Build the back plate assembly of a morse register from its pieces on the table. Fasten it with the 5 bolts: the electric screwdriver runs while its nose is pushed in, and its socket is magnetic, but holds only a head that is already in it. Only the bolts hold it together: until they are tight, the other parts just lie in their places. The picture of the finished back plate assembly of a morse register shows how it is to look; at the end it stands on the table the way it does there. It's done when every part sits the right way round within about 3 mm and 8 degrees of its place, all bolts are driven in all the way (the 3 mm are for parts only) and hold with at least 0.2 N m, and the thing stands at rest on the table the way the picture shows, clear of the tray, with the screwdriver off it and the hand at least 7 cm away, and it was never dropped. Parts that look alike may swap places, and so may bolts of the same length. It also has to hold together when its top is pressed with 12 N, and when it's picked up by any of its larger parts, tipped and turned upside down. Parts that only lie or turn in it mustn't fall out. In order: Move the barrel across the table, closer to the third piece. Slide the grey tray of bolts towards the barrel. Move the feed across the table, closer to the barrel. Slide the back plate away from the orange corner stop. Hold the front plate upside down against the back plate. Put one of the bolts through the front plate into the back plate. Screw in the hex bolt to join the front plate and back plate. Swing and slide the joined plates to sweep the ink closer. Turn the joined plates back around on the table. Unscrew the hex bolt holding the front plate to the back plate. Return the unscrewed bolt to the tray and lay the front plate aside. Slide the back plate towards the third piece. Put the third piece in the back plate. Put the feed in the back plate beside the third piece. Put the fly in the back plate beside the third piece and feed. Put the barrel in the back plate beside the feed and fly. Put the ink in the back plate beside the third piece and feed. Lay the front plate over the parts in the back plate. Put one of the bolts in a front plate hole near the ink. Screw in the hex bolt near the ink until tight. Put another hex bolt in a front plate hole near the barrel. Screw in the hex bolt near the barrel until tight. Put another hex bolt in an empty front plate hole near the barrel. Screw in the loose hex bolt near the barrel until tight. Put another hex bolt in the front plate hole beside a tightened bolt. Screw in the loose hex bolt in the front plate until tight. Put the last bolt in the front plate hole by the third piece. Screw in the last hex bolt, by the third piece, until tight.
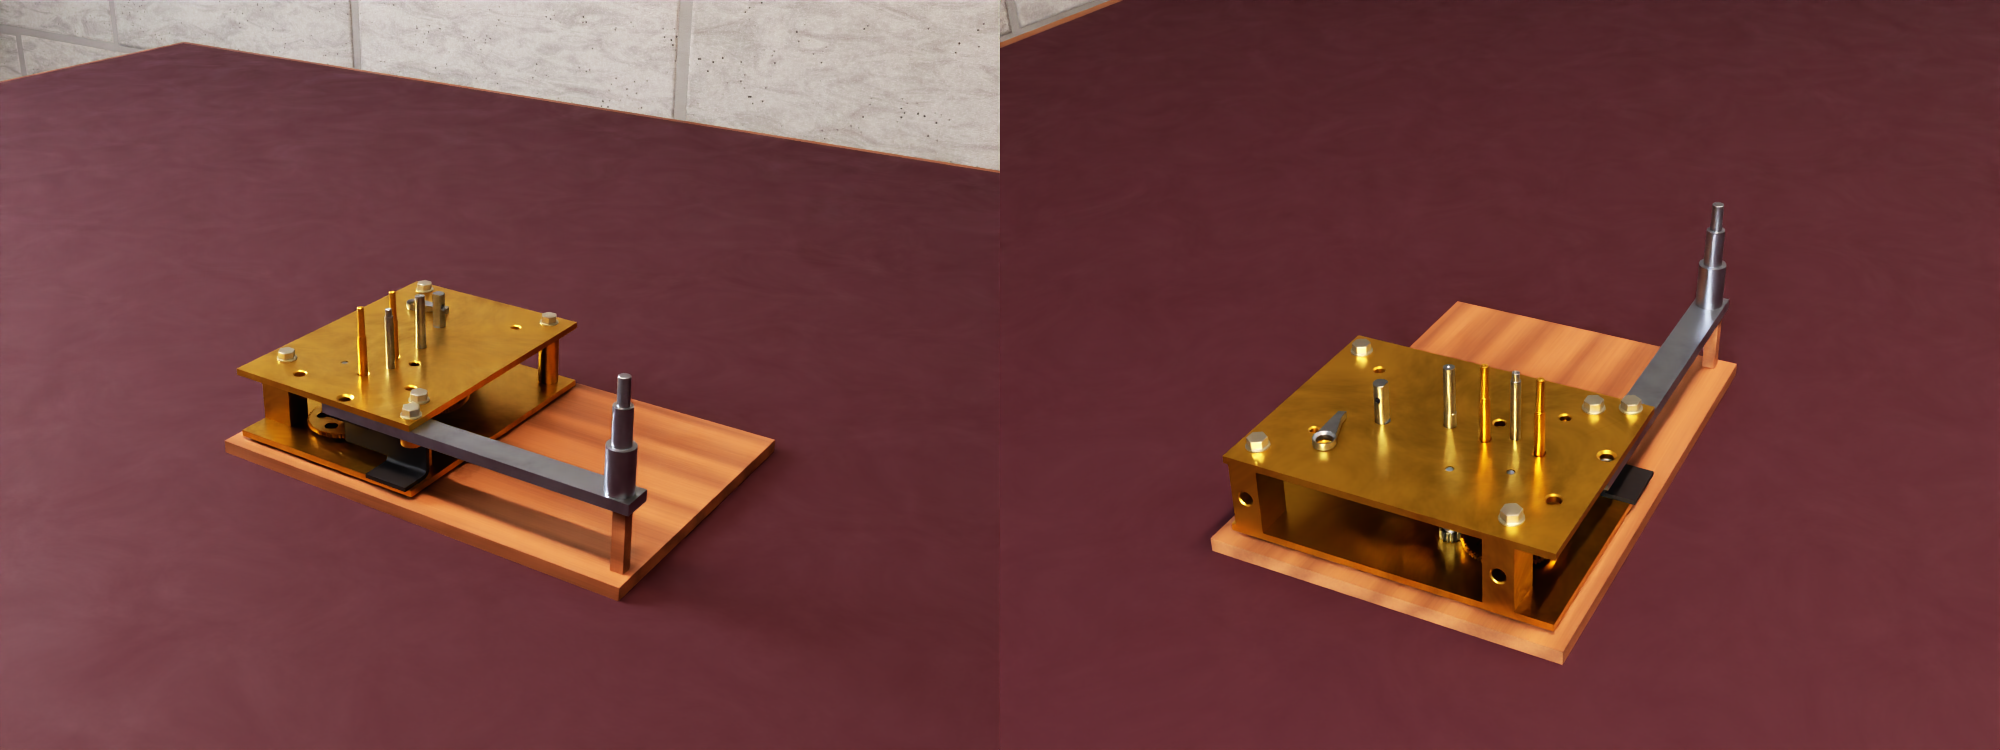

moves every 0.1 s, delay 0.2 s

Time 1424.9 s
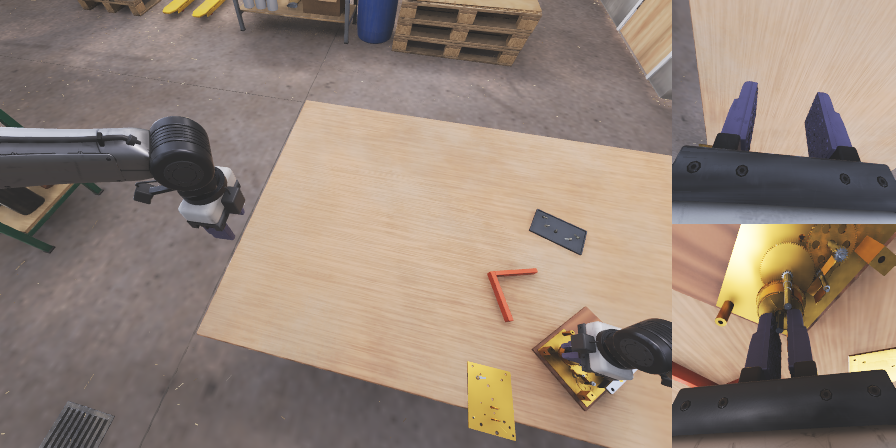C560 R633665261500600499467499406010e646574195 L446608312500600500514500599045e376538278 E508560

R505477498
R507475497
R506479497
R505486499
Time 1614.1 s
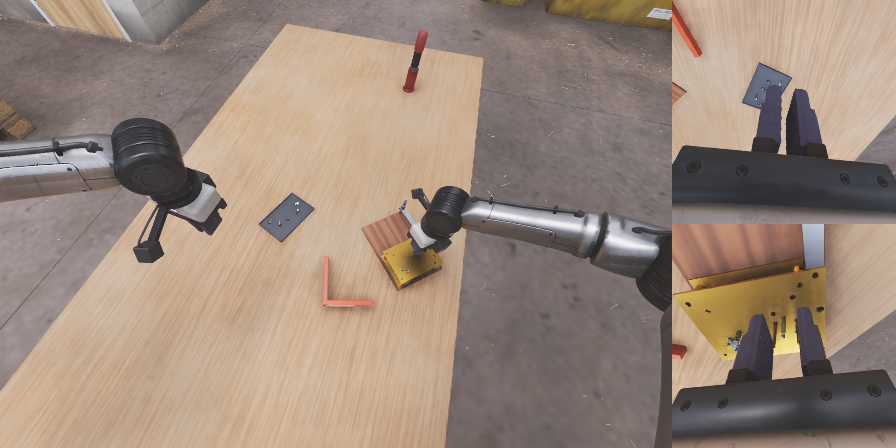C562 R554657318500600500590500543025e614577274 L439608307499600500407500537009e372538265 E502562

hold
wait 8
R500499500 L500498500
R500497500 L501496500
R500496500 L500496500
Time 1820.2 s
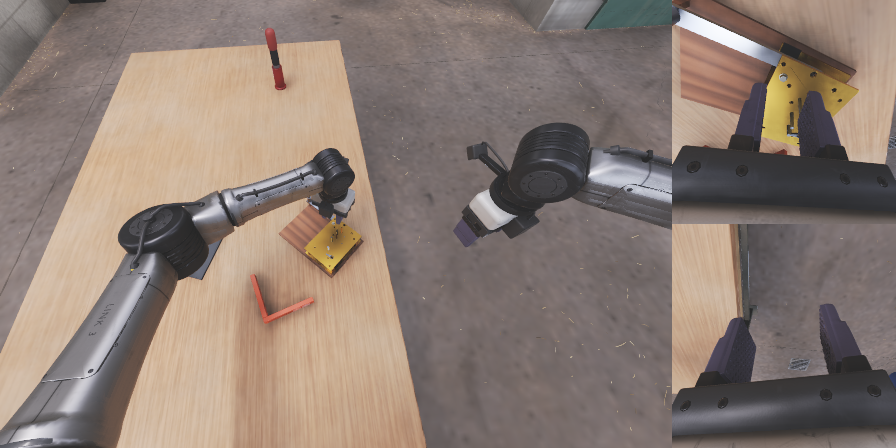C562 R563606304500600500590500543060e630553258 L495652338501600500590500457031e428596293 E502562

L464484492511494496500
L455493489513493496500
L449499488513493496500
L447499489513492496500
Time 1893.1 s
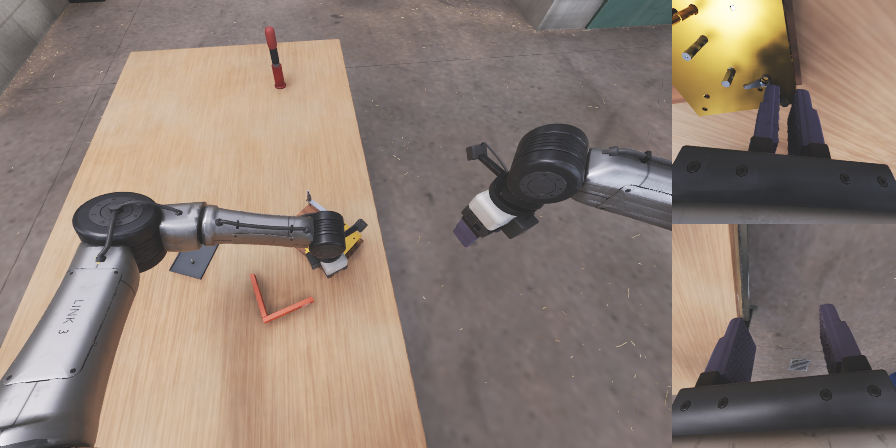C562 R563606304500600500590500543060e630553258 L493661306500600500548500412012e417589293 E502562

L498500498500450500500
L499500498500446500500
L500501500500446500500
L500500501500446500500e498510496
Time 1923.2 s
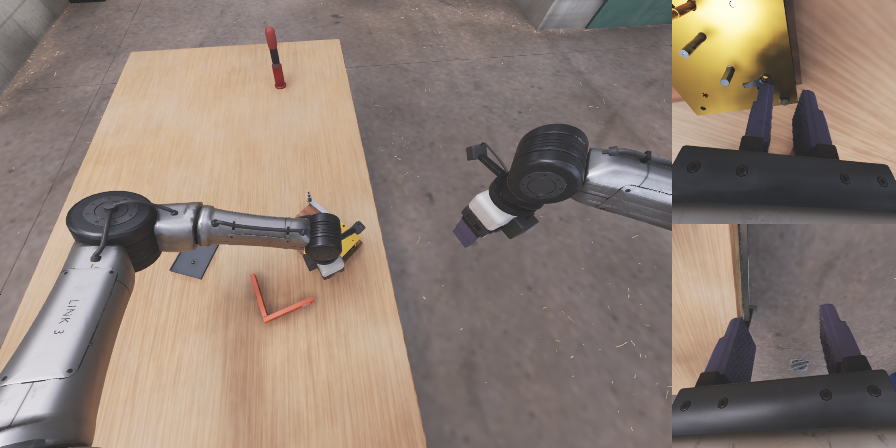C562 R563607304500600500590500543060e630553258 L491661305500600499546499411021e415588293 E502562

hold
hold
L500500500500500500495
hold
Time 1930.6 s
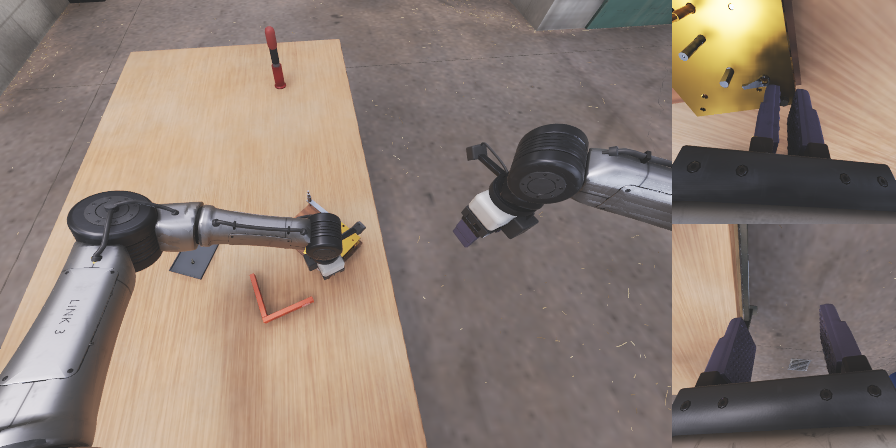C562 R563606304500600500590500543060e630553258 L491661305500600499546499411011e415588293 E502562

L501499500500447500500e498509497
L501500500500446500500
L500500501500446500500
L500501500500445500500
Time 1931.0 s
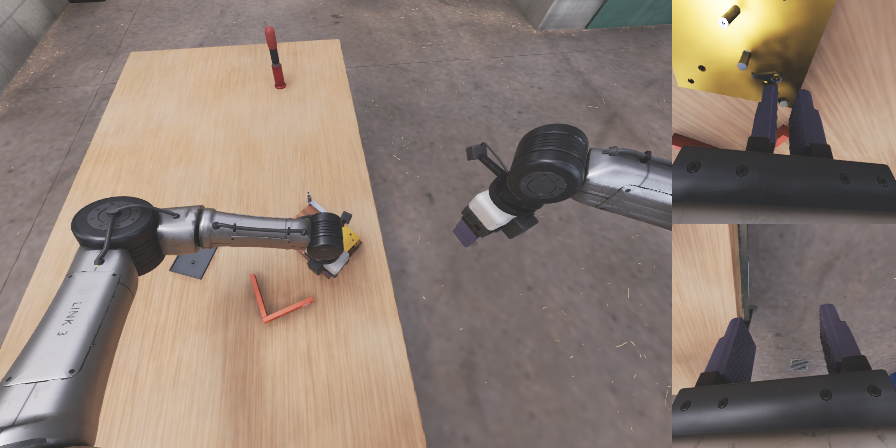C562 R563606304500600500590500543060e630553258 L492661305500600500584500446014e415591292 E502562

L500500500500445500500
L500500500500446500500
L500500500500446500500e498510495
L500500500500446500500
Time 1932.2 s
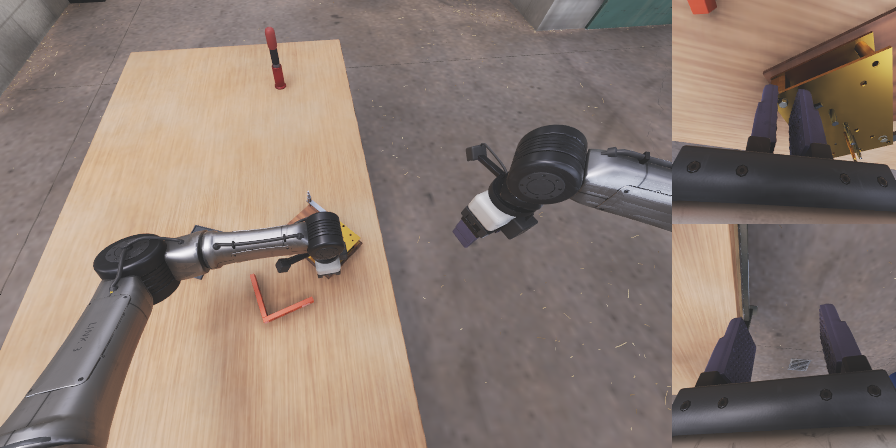C562 R563607304500600500590500543060e630553258 L492661305499600500472500596014e413609284 E502562

L500500500500446500500
L500500499500446500500
L500500500500446500500
L500500500500445500500e504515490
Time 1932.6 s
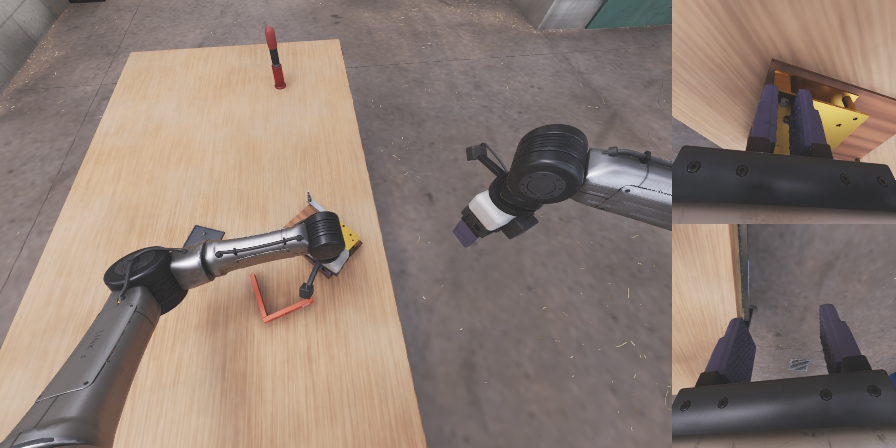C562 R563607304500600500590500543060e630553258 L493661305500600500411500546014e414615281 E502562

L499500500500445500500
L499500500500449500496
L500501499500468500500
L501501500500489500496
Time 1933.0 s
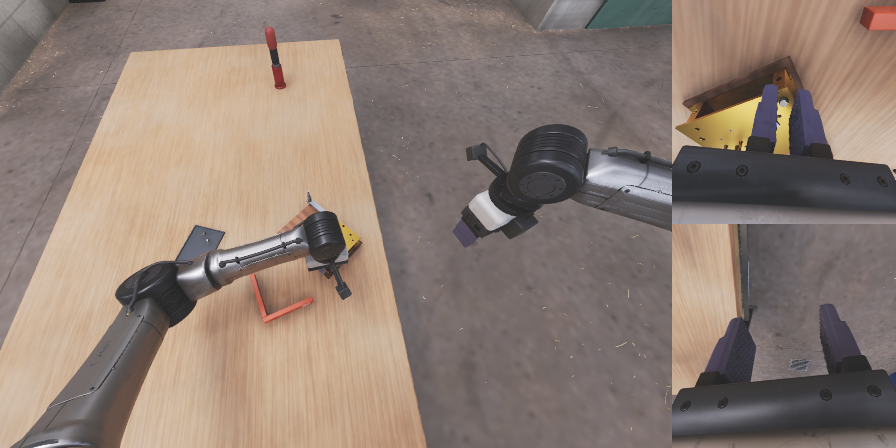C562 R563607304500600500590500543060e630553258 L492661305500600500405500468014e416622276 E502562

L500500501500499501505
L500499501500500500505
L500500500500500500500
L499501499500500500497
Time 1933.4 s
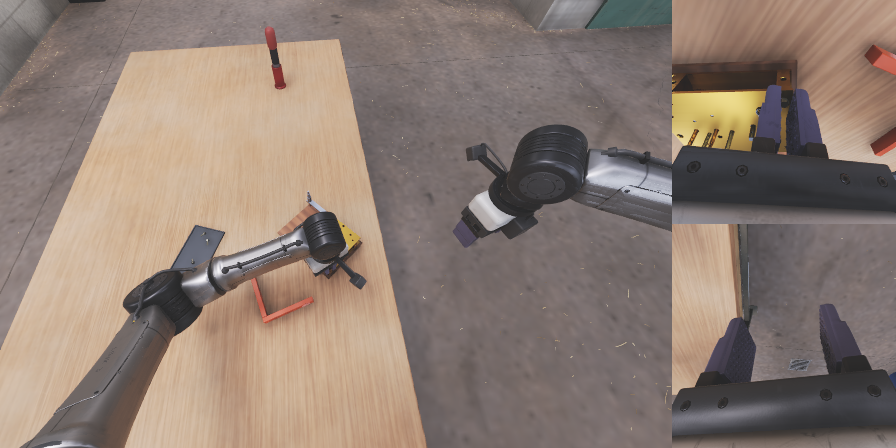C562 R563607304500600500590500543060e630553258 L492661306500600499418499442009e417625274 E502562

hold
L500501499500504500500
L500501500500523500500
L500502500500543500500
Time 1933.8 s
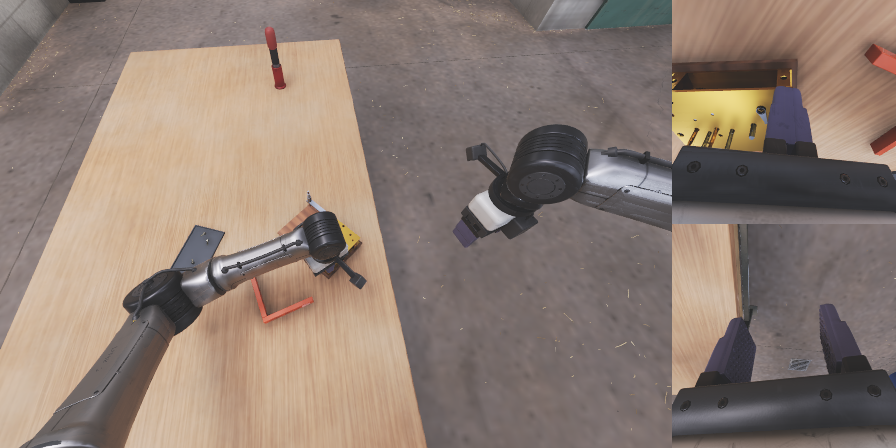C562 R563607304500600500590500543060e630553258 L492661306500600500418500442000e417625274 E502562

L500501500500552500500e494481513
L500501500500554500500
L500501500500555500500
L500502500500555500500
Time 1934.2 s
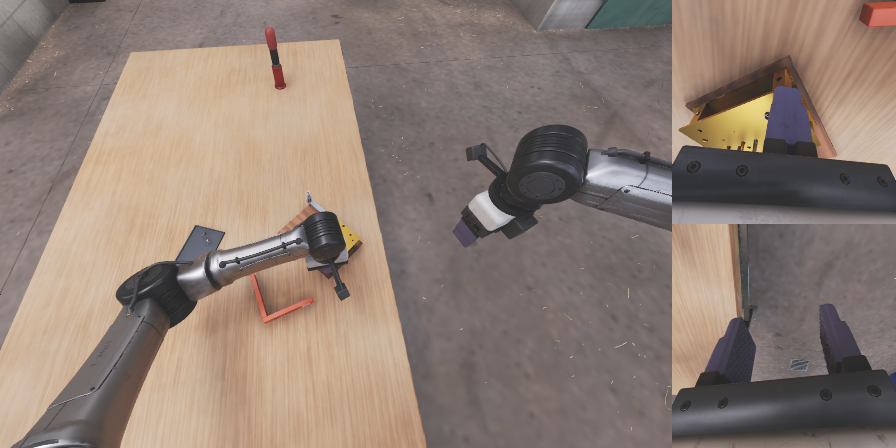C562 R563607304500600500590500543060e630553258 L493661305500600500400500490000e415620278 E502562

L499502500500555500500
L499502500500555501500
L499502499500554501500e499482510
L500502499500554500500
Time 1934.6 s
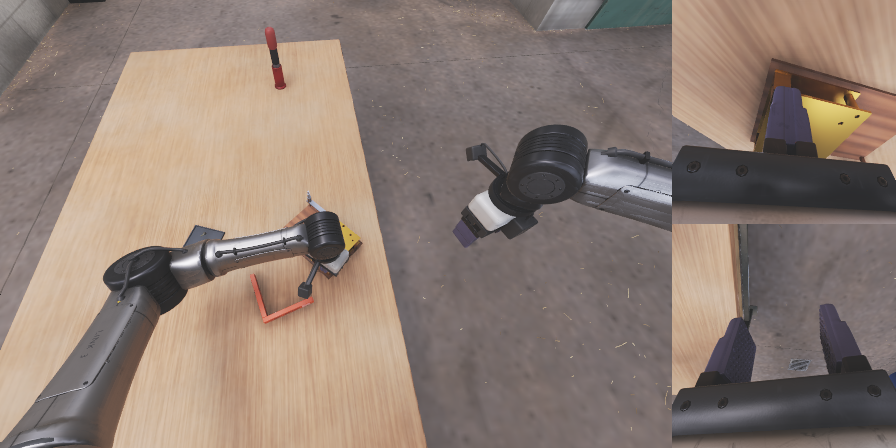C562 R563607304500600500590500543060e630553258 L492661305500600500425500566000e414613282 E502562

L500502499500555500500
L500501499500555500500
L499501499500554500500
L499501499500554500500
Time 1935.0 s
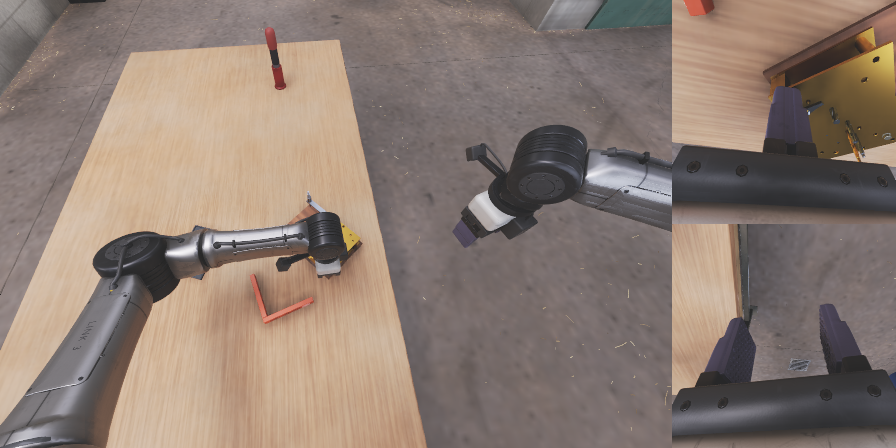C562 R563607304500600500590500543060e630554258 L492661305500600500496500600000e413606286 E502562

L499502499500555500500
L500502500500555500500e503484507
L500501499500555501500
L500501499500554500500
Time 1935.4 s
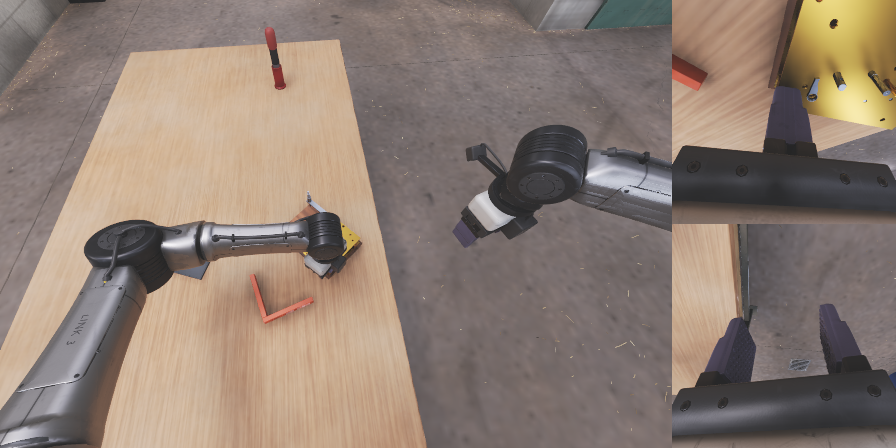C562 R563607304500600500590500543060e630554258 L492661305500600501569499572000e413600288 E502562

L500501499500554500500
L500501500500555500500
L500501500500555500500
L500502499500554500500
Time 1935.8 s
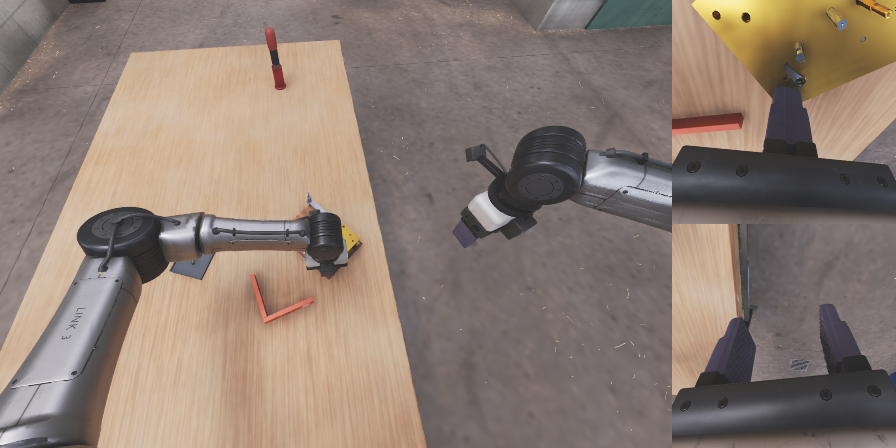C562 R563607304500600500590500543060e630554258 L492662305500600500600500500000e414595291 E502562

L500502500500555500500
L500501500500551500512e504488505
L500501500500532500500
L500501500500512500500
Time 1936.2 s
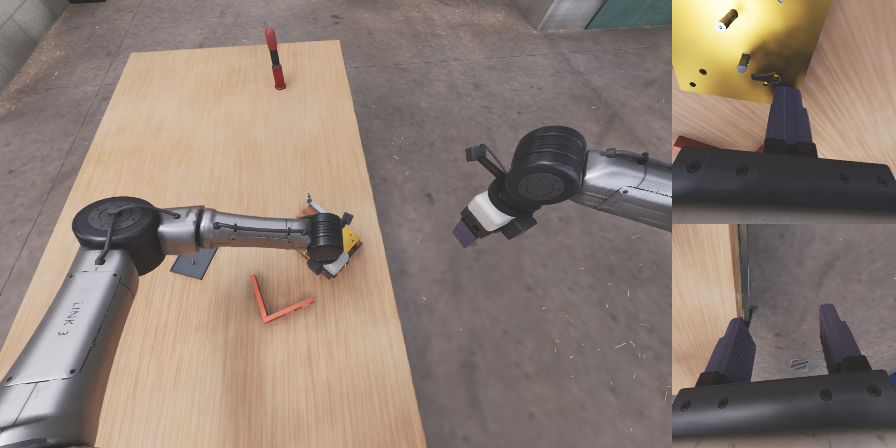C562 R563607304500600500590500543060e630554258 L492662306500600500569500427000e415590293 E502562

hold
hold
L501500499
L501499500
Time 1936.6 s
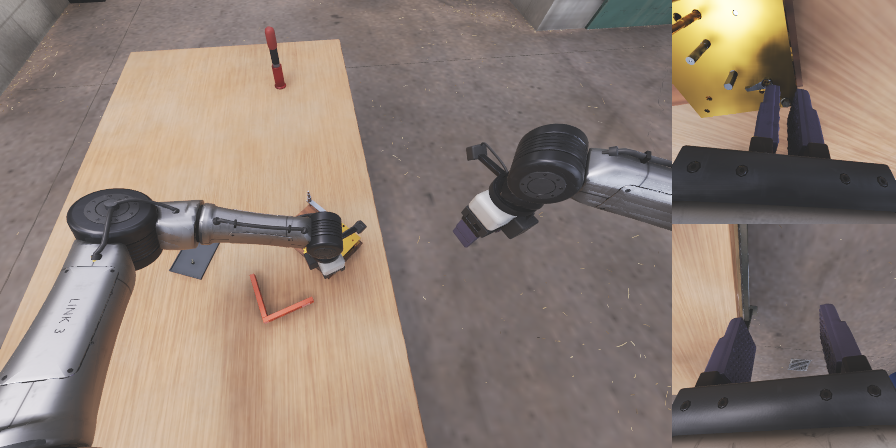C562 R563606304500600500590500543060e630553258 L492661306500600500545500411012e416587294 E502562

hold
hold
hold
hold
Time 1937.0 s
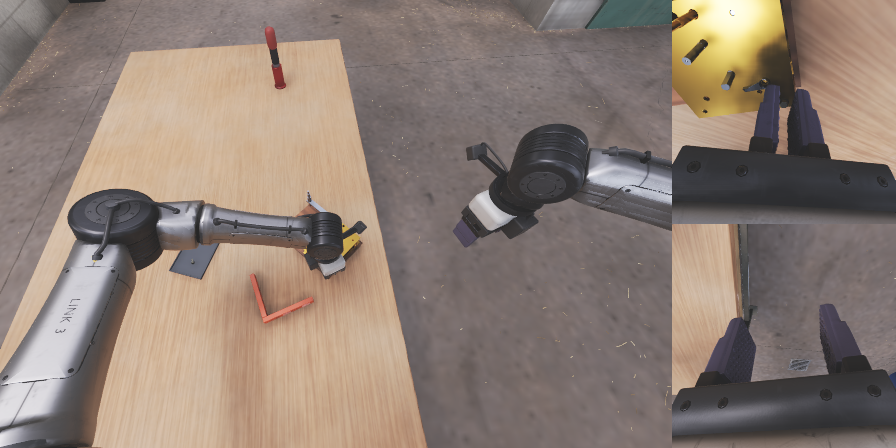C562 R563607304500600500590500543060e630553258 L492661306500600500545500411012e416587294 E502562

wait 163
L500501500500499500500
L500500500500488500500
L501499500500473500500
L501498500500459500500
L501499500501450500500
L501500500501445500500
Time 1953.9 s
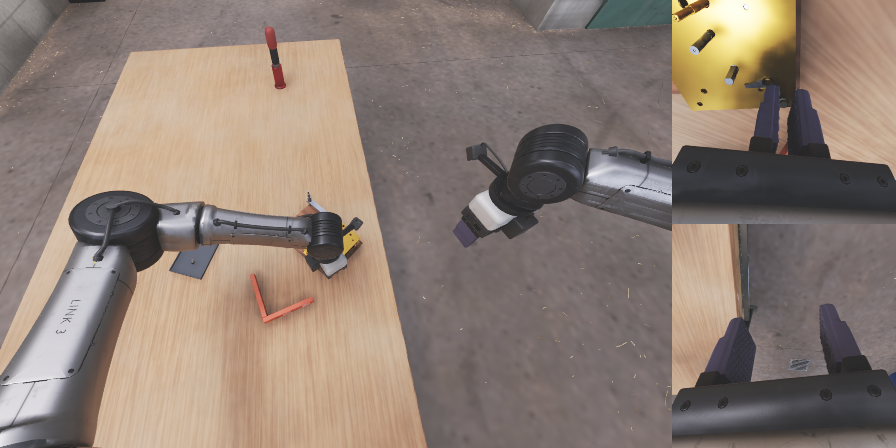C562 R563607304500600500590500543060e630553258 L492661306500600500561500421012e416588293 E502562

L500500500500444500500e498510496
L500500500500444500500
L500500500501443500500
L501500499501443500500
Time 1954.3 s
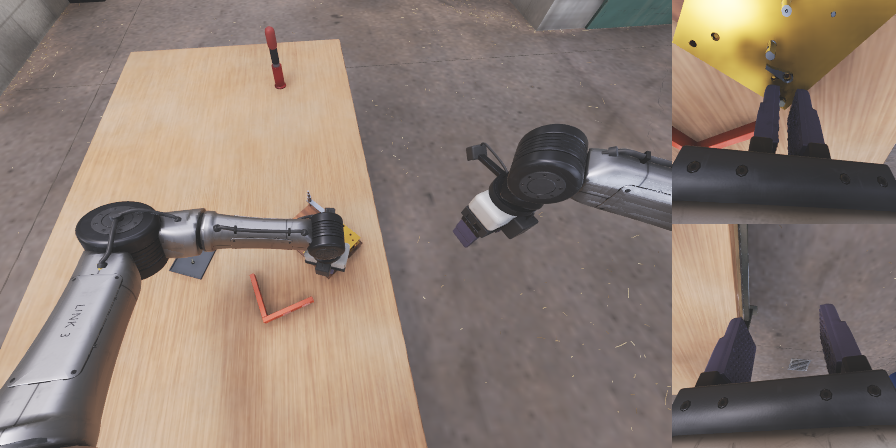C562 R563607304500600500590500543060e630553258 L492661305500600501599500487012e415593292 E502562

L501500498500444500500
L501500499500444500500
L500501500500443500500e501512495
L501500500500443501500
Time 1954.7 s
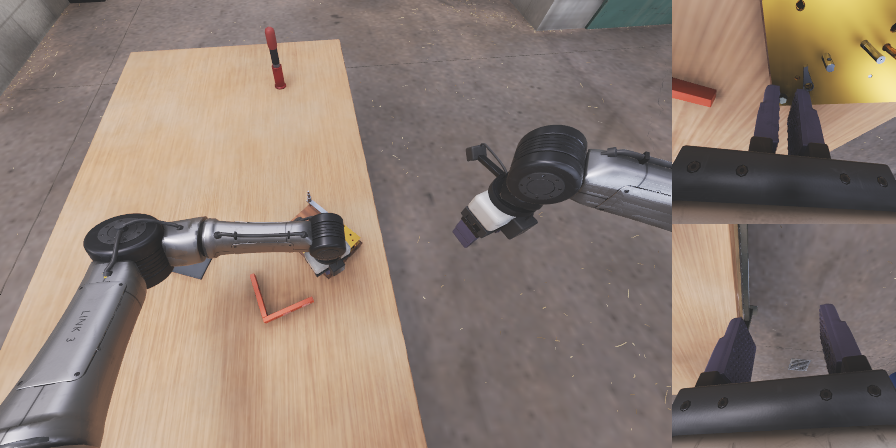C562 R563607304500600500590500543060e630553258 L492661305499600501576500565012e414599289 E502562

L501500499500444501500
L501501499500444500500
L500501499500444500500
L500500500500444501500
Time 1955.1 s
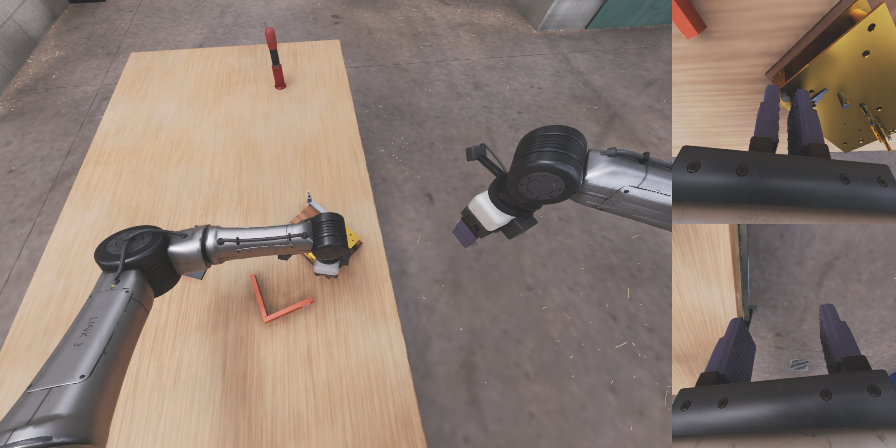C562 R563607304500600500590500543060e630554258 L493661304498600500502500600012e415605287 E502562

L501500500500443501500
L502500499500443500500e502515492
L501500499500444500500
L501500500500444500500
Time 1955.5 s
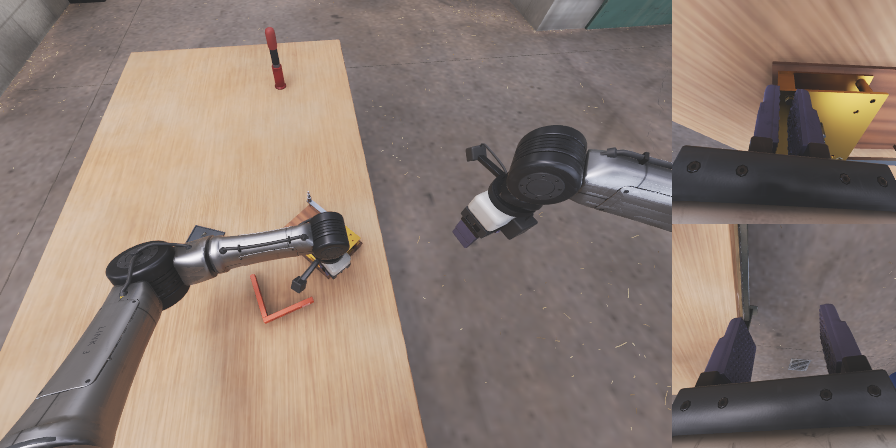C562 R563607304500600500590500543060e630554258 L494661304498600498427499569012e416613283 E502562

L501500500500444500500
L502500499500444500500
L502500499500443500500e505517488
L501500500500443500500
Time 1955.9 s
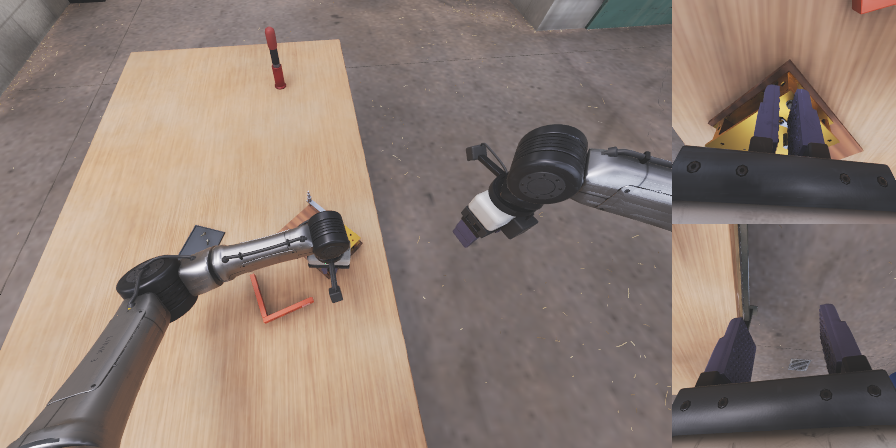C562 R563607304500600500590500543060e630553258 L494661304500600497400500492012e417620278 E502562

L501500501500445500500
L502502500500456499500
L501503499500469499497
L500502500500483500497
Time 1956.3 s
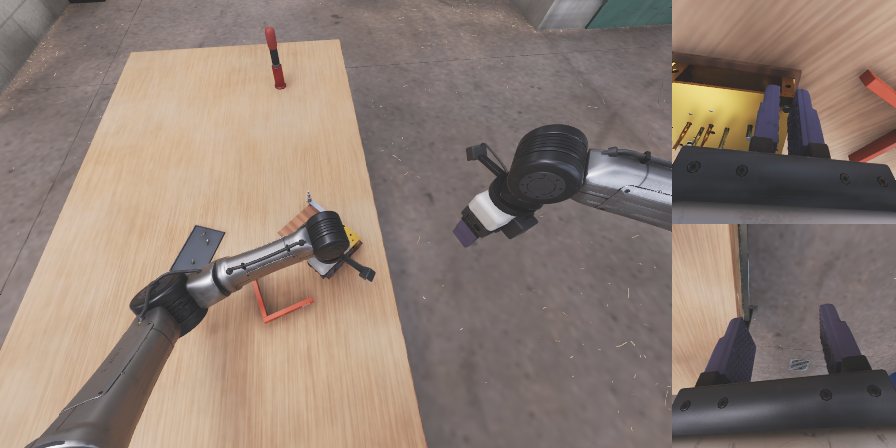C562 R563607304500600500590500543060e630553258 L495661305502600498439500421012e420628273 E502562

L500501500500494500497
L500500500500500500497e499497502
L500500500500501500497
hold
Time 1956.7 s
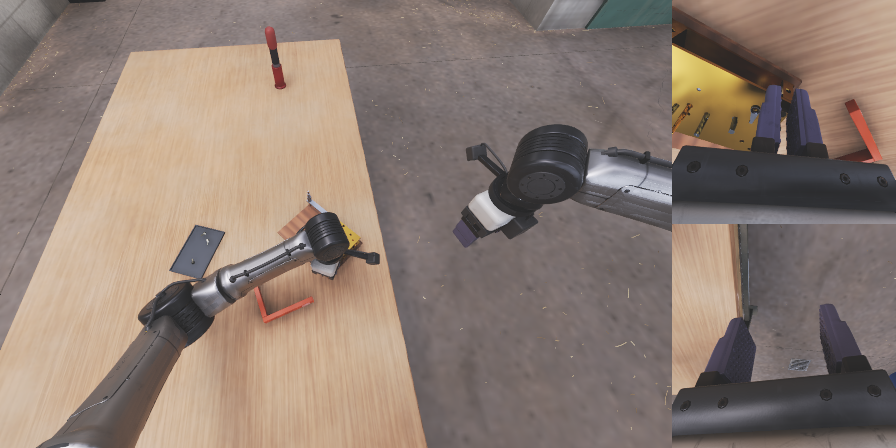C562 R563607304500600500590500543060e630553258 L495662305503600499465500406008e421631270 E502562

L500500500500502500500
L499500499500519500500
L498500498500542500500
L496500497500556500500
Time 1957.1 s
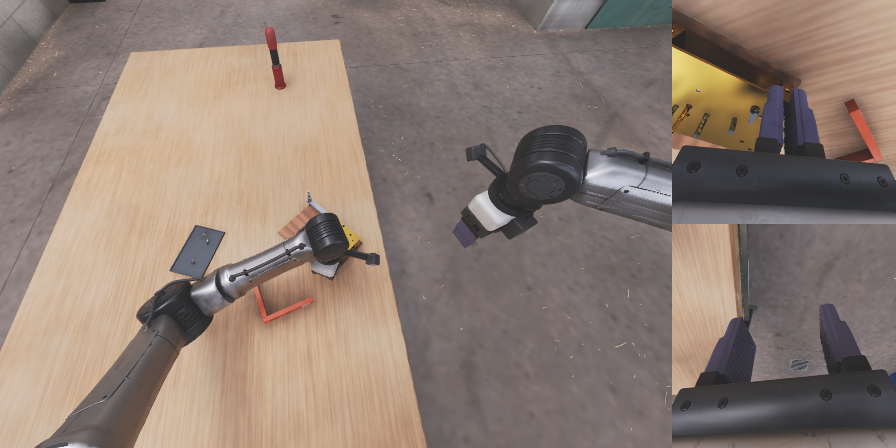C562 R563607304500600500590500543060e630554258 L495662305503600498464500407006e421630270 E502562

L495500497500559500500e489479515
L495500498500559500500
L495500499500559500500
L494500500500560500500
